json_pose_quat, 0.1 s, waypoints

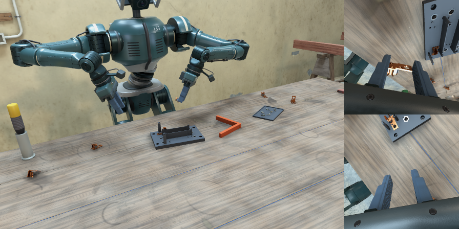R 390 -222 148, 0 38 -92, 88 -44 -18, 34. L 360 59 118, -7 -44 -89, 78 -58 23, 39. Base. Camera 1364 -434 529, -84 37 -40, 43 90 -6
{"right": {"position": [0.390, -0.222, 0.148], "rotation": [0.167, -0.842, -0.503, -0.101], "gripper": 0.034}, "left": {"position": [0.360, 0.059, 0.118], "rotation": [0.191, 0.880, 0.415, -0.130], "gripper": 0.039}, "base": [0.000, 0.000, 0.000]}

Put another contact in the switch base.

{"right": {"position": [0.395, -0.150, 0.173], "rotation": [0.229, -0.720, -0.625, -0.196]}, "left": {"position": [0.391, -0.030, 0.131], "rotation": [0.276, 0.727, 0.581, -0.240], "gripper": 0.029}, "base": [-0.001, 0.000, 0.000]}
